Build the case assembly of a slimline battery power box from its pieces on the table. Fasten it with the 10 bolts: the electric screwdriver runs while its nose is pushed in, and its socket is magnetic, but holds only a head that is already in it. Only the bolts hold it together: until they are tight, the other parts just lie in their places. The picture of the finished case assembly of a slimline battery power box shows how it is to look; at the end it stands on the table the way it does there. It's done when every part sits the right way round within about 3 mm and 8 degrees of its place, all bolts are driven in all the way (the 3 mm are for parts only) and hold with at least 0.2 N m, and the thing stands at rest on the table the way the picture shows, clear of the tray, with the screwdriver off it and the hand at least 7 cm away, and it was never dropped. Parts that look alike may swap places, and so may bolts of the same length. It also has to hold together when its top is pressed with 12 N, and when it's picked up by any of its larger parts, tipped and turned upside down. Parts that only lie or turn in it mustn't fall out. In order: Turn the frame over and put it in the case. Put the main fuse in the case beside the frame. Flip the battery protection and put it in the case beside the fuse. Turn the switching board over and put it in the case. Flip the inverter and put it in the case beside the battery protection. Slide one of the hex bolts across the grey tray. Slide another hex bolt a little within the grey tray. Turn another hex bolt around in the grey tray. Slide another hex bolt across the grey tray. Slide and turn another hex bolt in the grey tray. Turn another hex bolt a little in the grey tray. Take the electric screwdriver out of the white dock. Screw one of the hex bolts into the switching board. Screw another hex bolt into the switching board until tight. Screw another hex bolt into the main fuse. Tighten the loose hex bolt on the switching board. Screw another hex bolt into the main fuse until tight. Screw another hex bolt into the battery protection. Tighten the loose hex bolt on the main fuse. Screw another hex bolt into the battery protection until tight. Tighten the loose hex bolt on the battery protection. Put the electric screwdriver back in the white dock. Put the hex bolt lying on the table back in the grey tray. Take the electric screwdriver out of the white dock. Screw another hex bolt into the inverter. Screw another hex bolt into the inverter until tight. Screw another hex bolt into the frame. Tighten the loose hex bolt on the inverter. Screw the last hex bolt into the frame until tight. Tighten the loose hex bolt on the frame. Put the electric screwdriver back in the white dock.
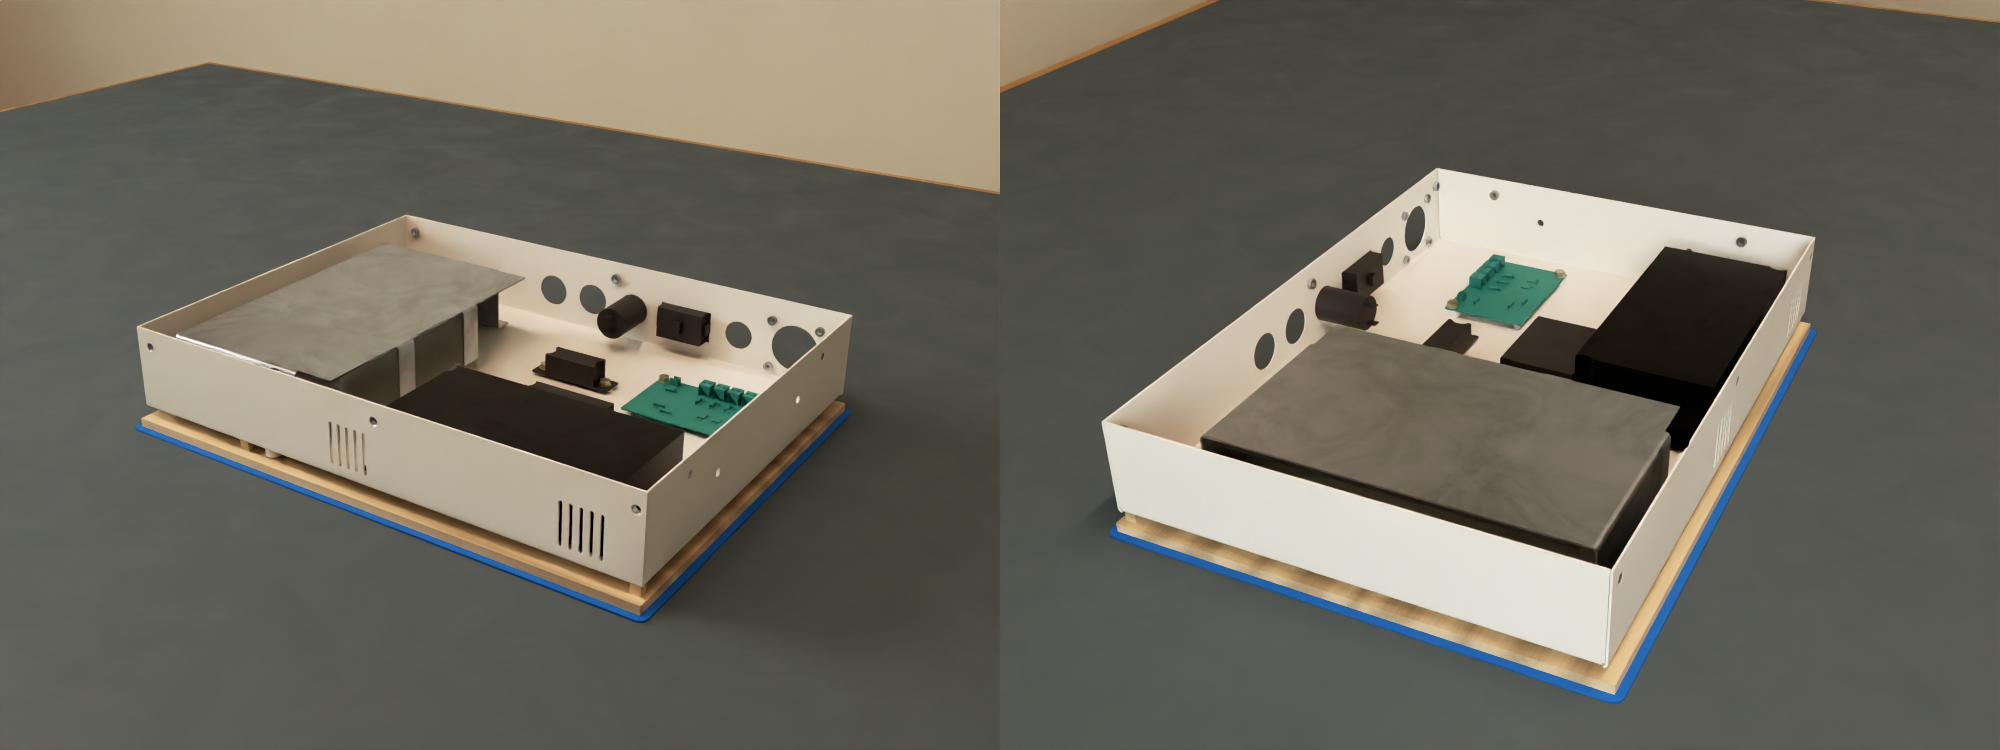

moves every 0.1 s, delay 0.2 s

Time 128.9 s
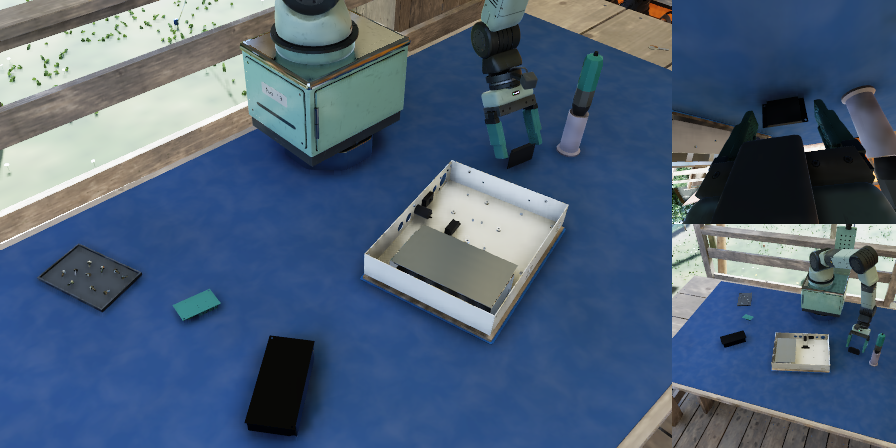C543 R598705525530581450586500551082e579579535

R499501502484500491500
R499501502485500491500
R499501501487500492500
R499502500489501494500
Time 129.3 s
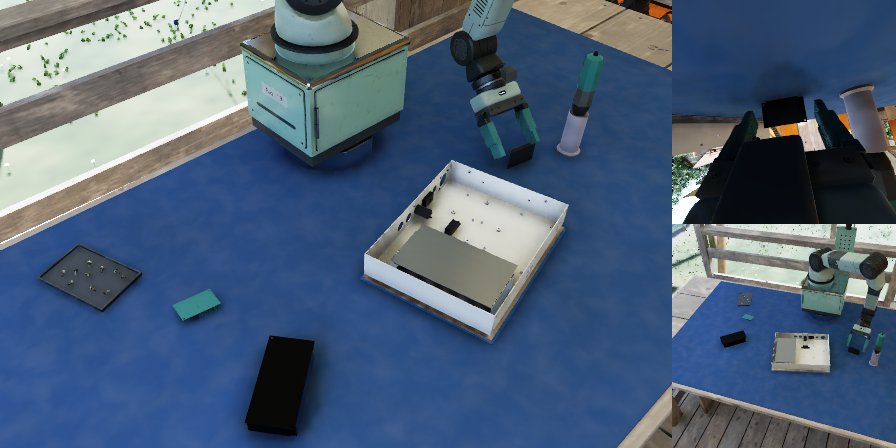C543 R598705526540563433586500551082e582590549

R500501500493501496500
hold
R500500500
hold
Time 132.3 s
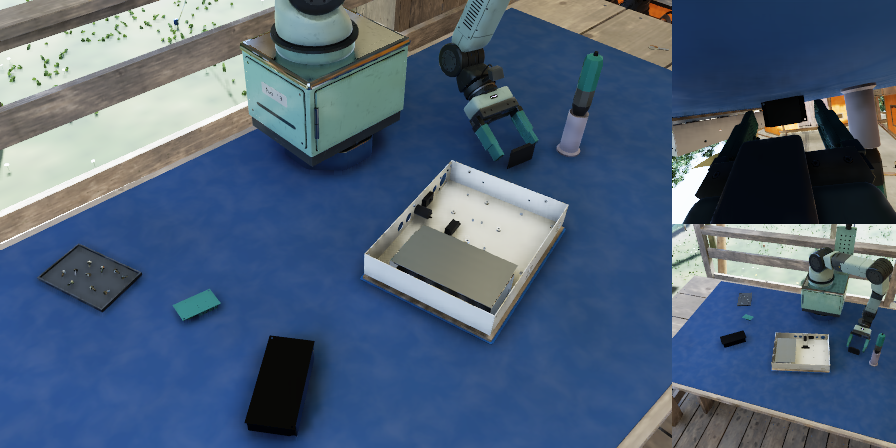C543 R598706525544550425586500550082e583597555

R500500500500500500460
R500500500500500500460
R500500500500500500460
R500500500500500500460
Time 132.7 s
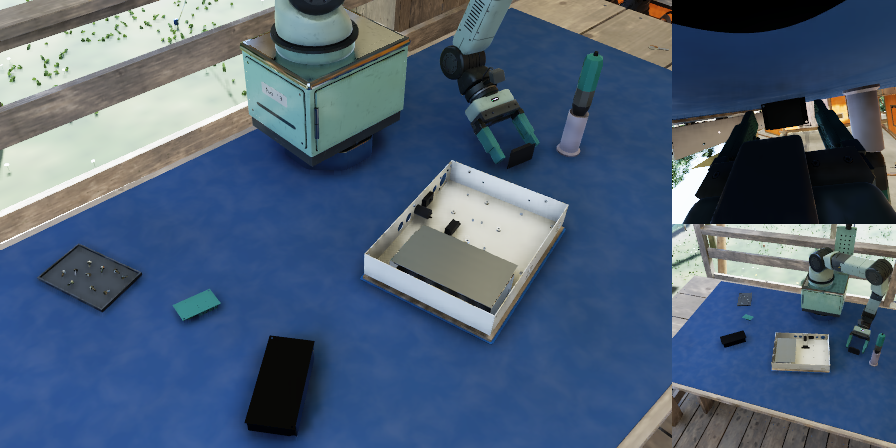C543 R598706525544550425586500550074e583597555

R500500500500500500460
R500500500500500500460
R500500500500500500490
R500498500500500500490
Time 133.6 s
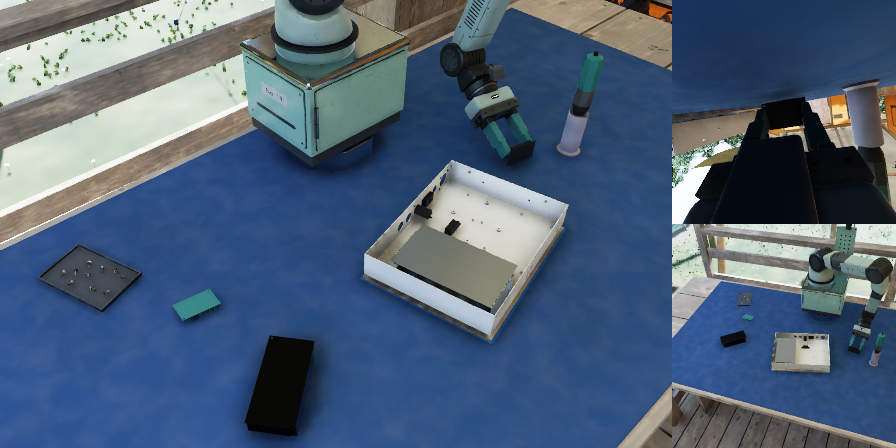C543 R598703525544550425586499550048e582593554

hold
hold
hold
hold
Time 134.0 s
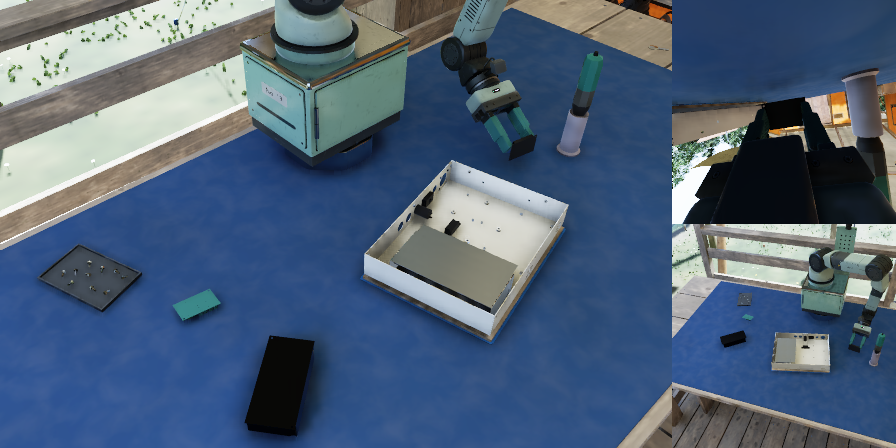C543 R598701524544550425586500550048e582592554

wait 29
R500494498502499502500e499490490
R500485495506498504500
R499477492511497507500
R498471490514496509500
R497469485515495510500
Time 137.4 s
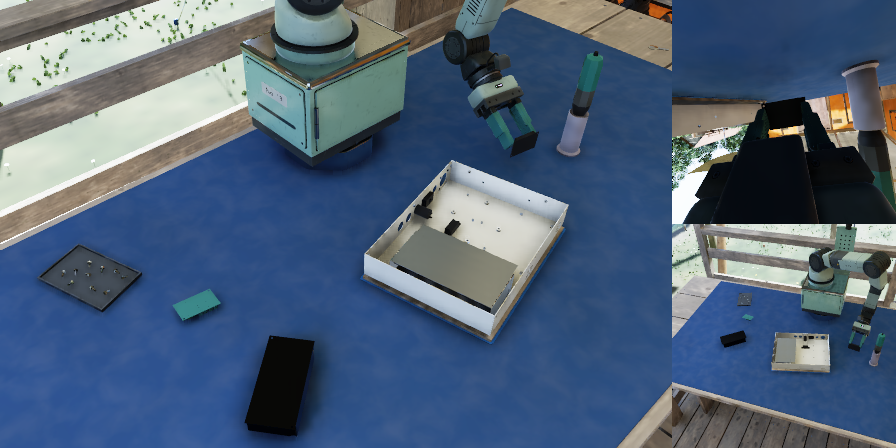C543 R598696523543558431585500553048e580582547

R496472483515495510500
R494478478515495511500
R493485472515495511500
R491492467515495512500
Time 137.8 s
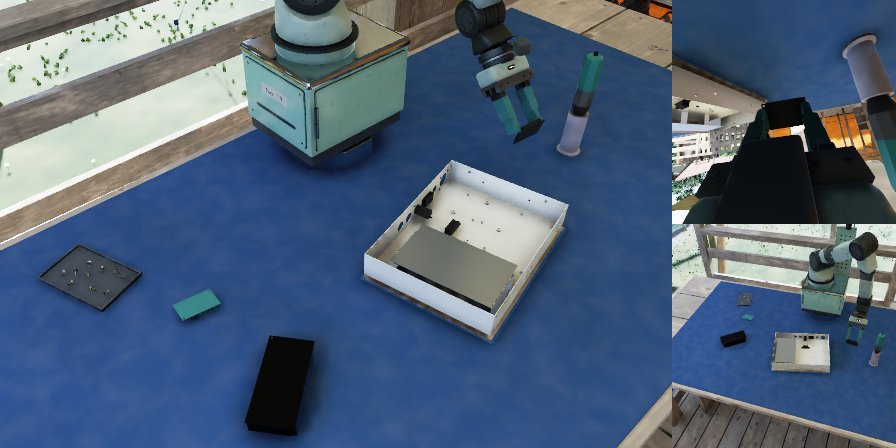C543 R596684515537578449581500559048e566559529

R488497464515495512500
R487499464514495512500
R485499465513496512500
R487499470512496510500
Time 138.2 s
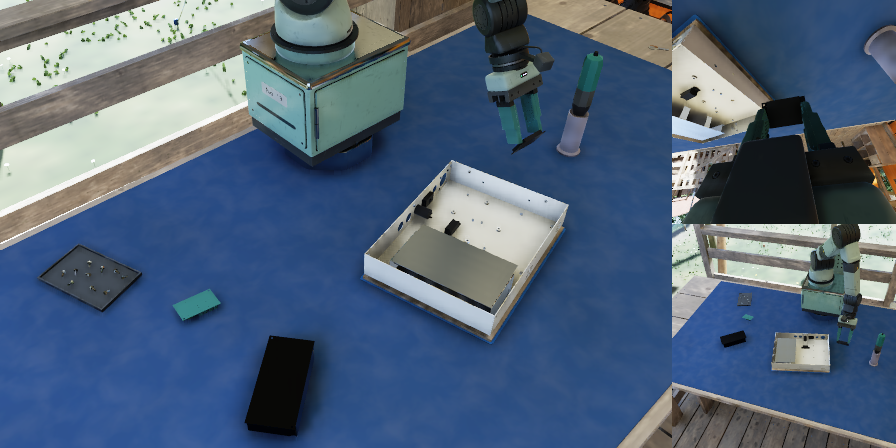C543 R591682501525592469576501565048e555550515

R491500480509497507500
R495498485507497505500
R495496487505497504500
R492498485504498505500
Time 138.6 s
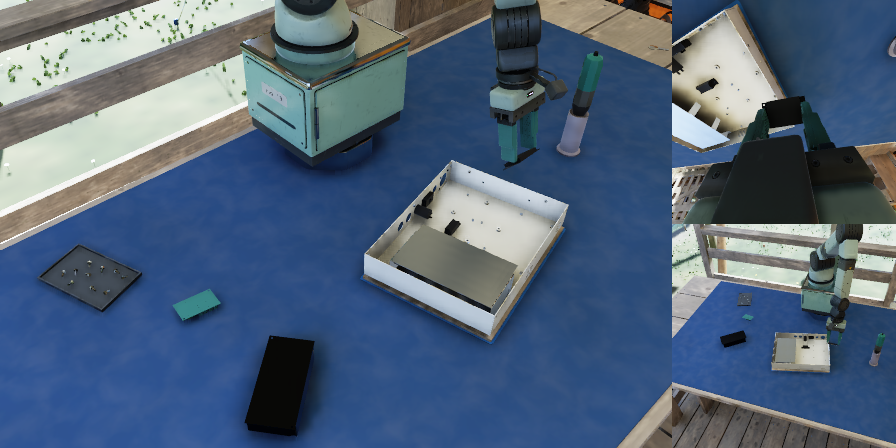C543 R587682491516598484573499569048e558550528

R492500484505499506500
R487501479508497509500
R482501471511496512500
R479502469513495513500
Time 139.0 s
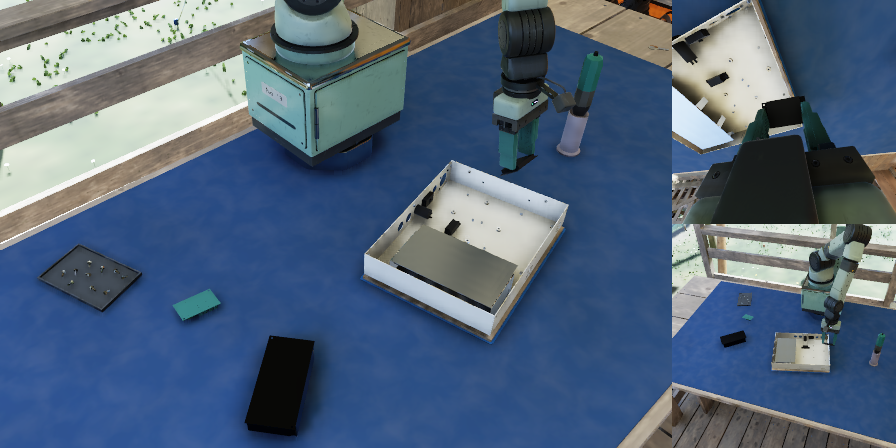C543 R583681484507600493570500571048e563555529

R479504472513495514500
R481510476512495515500
R485517480512495515500
R489526486511495514500
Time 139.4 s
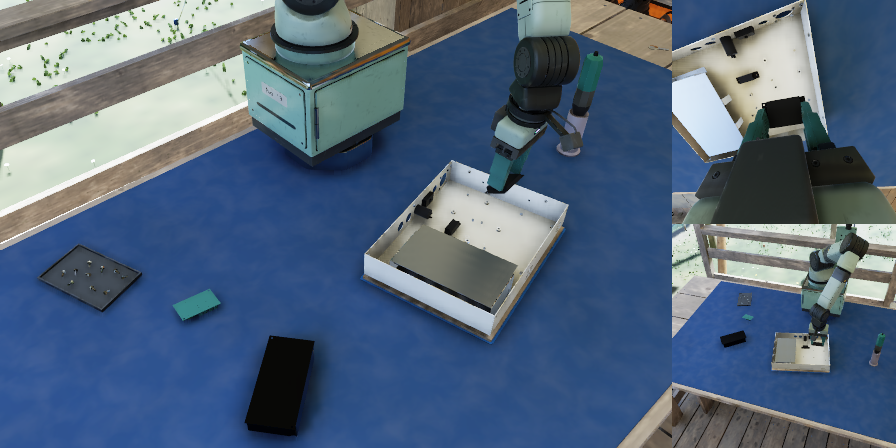C543 R575683471486598512565500576048e570566519

R492532490511495514500
R495532492509496512500
R496527494507497510500
R497524496505498506500
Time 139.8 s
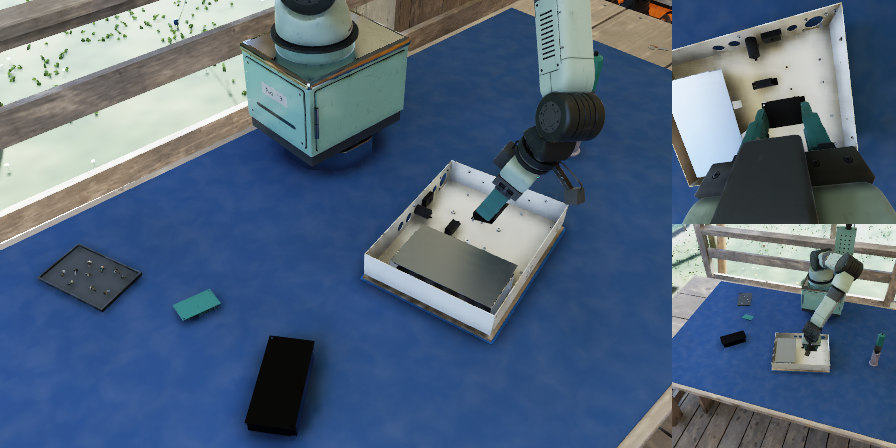C543 R571695466465590525559500581048e577585509

R499519498502499503500
R500511499
R500504500500499500500
hold
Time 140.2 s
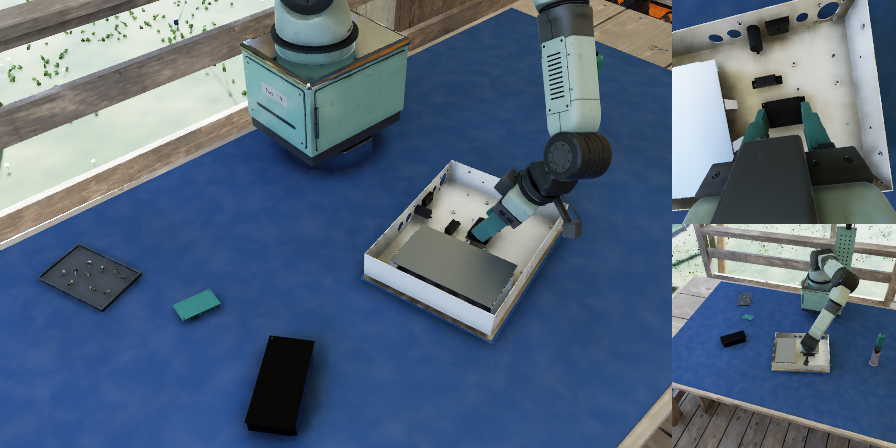C543 R570703465459587528558501582048e579595505

hold
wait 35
R500500500501501501500
R501500499504501503500
R501501498506501505500
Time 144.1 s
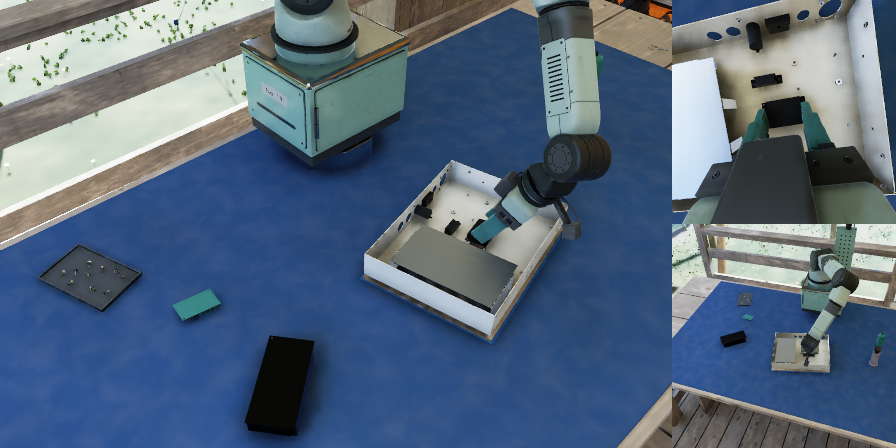C543 R570703465459587528557500582048e579595505

R500502499504501503500
R500502500
hold
hold
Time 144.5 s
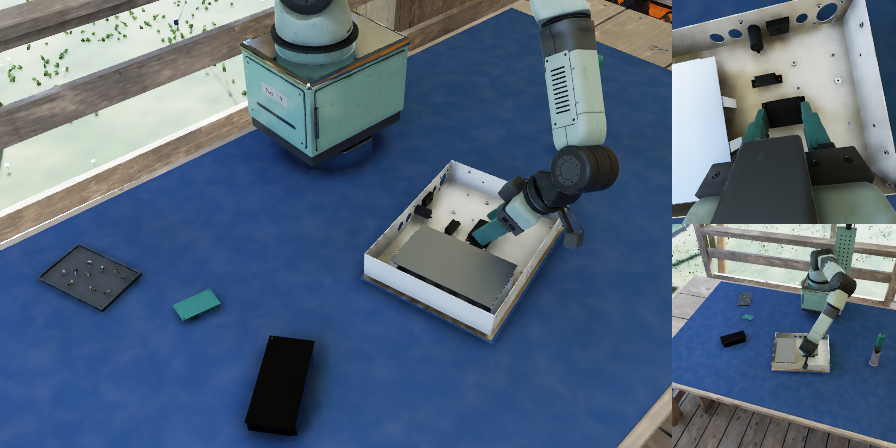C543 R571704465456583534558498581048e579599502

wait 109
R500500500500500500514
R500500500500500500510
hold
hold
hold
hold
R501496498
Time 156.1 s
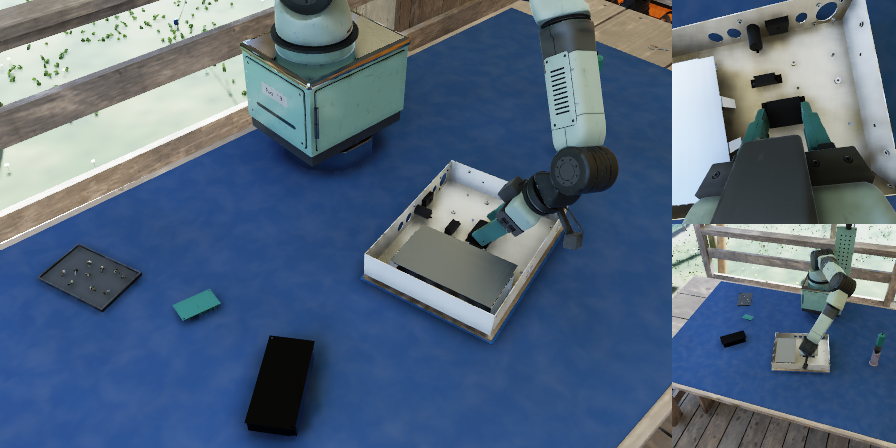C543 R571704465456583534558498581057e579599502

R504486495
R504473491501501501522
R497462487501503501500
R486461480501504502500e492481493
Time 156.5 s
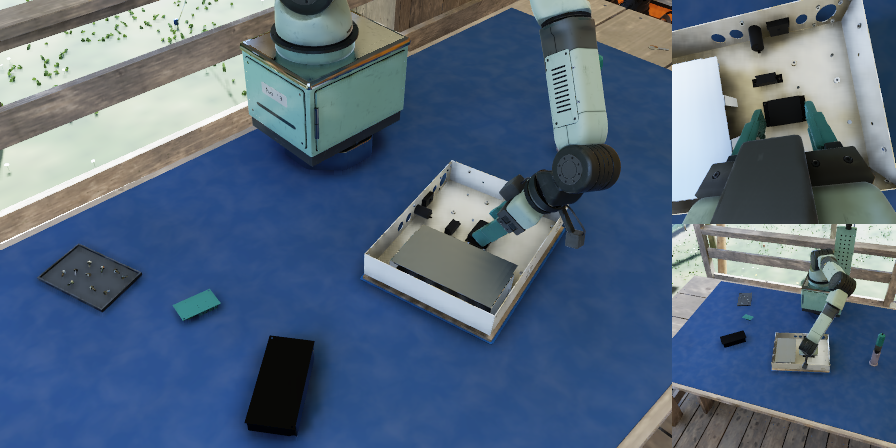C543 R572700464456583534558498581058e578596502

R473471472501504502500e493494487
R466486466501504502500
R461494462501504502500
R459498464501504502500
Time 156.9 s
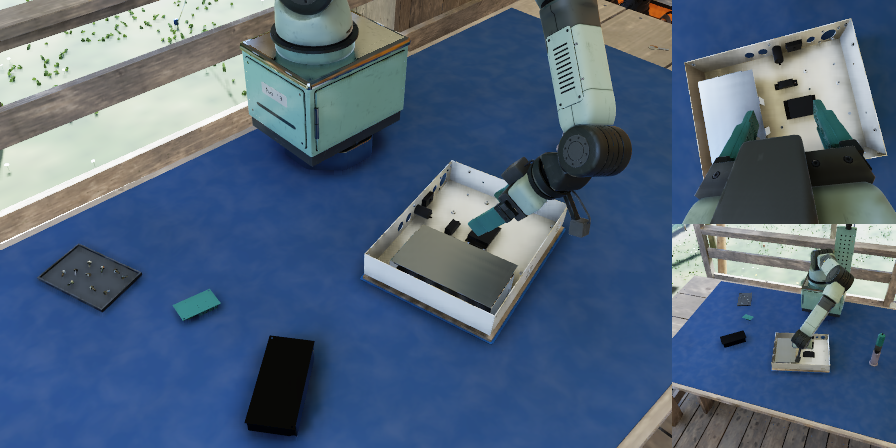C543 R564686454456581538563498578080e574592496

R456500465501504501500e487516471
R455500467501504501500
R453500470501503502500
R450500473501503502500
